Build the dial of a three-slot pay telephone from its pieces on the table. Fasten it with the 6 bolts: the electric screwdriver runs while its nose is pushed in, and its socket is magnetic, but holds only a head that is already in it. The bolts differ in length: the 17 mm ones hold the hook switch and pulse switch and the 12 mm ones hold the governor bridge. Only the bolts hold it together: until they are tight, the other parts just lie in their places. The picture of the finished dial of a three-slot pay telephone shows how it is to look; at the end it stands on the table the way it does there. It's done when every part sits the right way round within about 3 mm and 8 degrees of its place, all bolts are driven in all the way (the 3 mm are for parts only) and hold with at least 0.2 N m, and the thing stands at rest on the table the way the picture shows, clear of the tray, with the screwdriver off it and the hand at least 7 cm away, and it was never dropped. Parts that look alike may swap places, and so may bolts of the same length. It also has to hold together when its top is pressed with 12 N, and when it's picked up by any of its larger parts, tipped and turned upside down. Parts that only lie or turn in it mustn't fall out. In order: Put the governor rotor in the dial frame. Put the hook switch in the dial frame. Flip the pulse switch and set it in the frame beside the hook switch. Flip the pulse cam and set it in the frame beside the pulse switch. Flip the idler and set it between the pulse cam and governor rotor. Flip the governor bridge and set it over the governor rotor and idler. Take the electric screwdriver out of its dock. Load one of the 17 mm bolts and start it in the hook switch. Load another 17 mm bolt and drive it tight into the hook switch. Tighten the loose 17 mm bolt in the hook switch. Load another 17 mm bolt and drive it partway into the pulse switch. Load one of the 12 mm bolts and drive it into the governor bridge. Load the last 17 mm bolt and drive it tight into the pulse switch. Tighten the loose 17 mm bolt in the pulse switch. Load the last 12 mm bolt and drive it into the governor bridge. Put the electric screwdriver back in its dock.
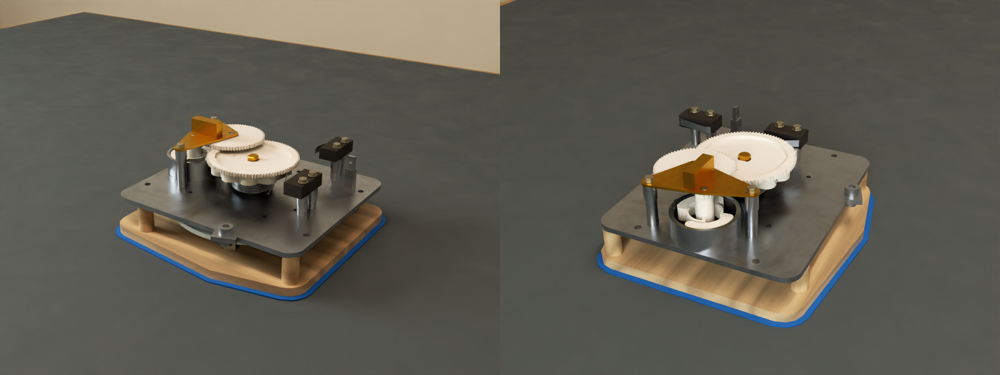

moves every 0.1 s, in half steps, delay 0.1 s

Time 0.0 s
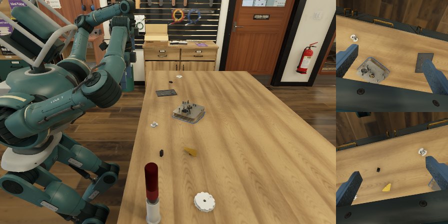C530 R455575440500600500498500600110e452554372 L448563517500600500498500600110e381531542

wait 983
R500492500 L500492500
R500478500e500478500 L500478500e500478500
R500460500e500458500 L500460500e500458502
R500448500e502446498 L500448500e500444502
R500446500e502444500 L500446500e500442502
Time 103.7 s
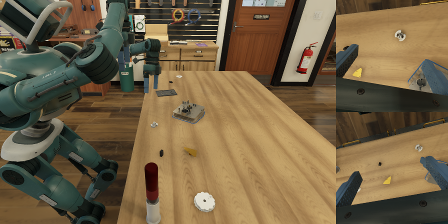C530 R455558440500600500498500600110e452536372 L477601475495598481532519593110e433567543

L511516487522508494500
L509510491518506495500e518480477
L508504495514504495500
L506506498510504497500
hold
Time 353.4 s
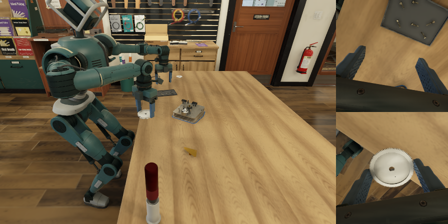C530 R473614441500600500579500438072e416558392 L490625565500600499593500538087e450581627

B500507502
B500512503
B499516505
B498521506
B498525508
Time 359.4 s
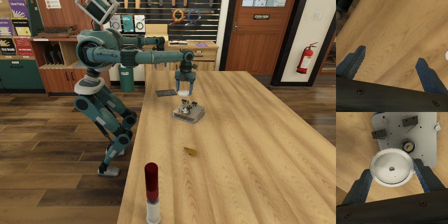C530 R524620509498600501586502450072e451562487 L482625652500600500586500551087e433581708

R539552483
R527550488
R514542495
R506530500
R502520500
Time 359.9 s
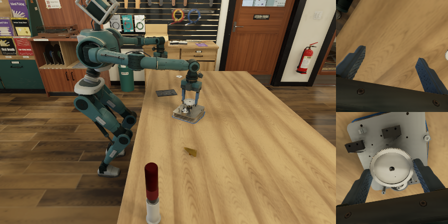C530 R531632506499600501586501450072e457569497 L482625652500600500586500551087e433581708

R500510500
R500504500
hold
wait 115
R500502500
R500506498500502500500
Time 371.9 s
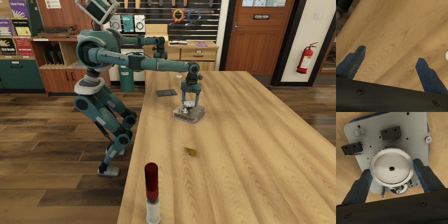C530 R531634506499600500586501450072e457570498 L482625652500600500586500551087e433581708

R500506498
R500506498
R500504500
R500506500
R500506500
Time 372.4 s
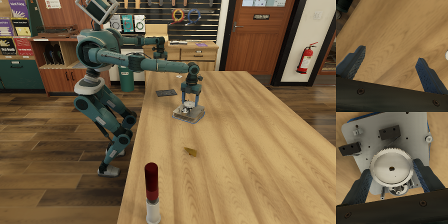C530 R531635506499600500586501449072e457571498 L482625652500600500586500551087e433581708

R500508500
R500508500
R500508500
R500508500
R500508500
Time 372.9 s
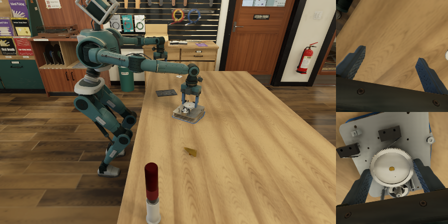C530 R531637506499600500586501449072e457572498 L482625652500600500586500551087e433581708

R500506500
hold
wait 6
R500504500500500500514
R500504500500500500510
hold
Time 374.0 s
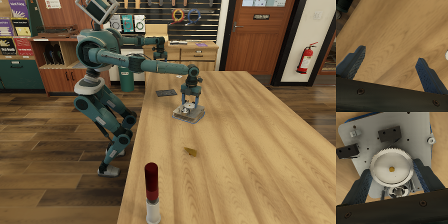C530 R531638506499600500586501449075e458573498 L482625652500600500586500551087e433581708

hold
hold
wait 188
R500498500 L504500502500498500479
R500494500 L508502505500496500500
R500488500 L519506511500490500500
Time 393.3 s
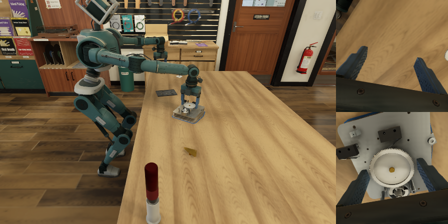C530 R531638506499600500586501449082e458573498 L483625652500600500585500552076e433581708

R500482500 L531510518500482500500
R500474500 L548514526500474500500
R500466500 L565516535500466500500
R500464500 L573520538500460500500
R500470500 L578520542502458500500
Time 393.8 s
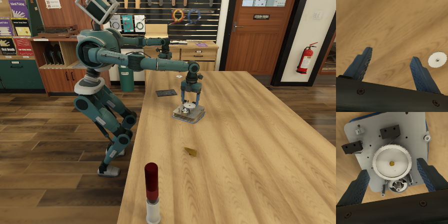C530 R531632506499600500586501449082e457570497 L494628659499600499572501569066e435582706

R500478500 L578520542502460500500
R500486500 L578520544502460498500
R500492500 L576522542500460498500
L571522541500462498500
R500498500 L563524535502466498500
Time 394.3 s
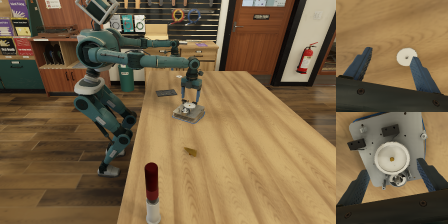C530 R531627506499600500586501449082e457567497 L514634670499600499543501590066e443584698

L552524528502472498500
L540524521502480500500
L525524514500488500500
L513520507500494498500
L504514502
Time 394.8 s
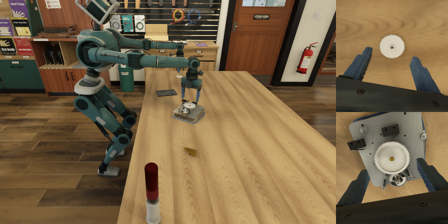C530 R531627506499600500586501449082e457567497 L524640676499600500525501597066e451584689

L502506500
hold
hold
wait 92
L500502500
L500508500
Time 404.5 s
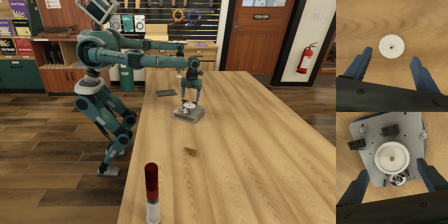C530 R531627506499600500586501449082e457567497 L525641676500600500524500597066e451585688

L500518500500498500500
L500530498
L500536498500498500500
L500534500
L500526500
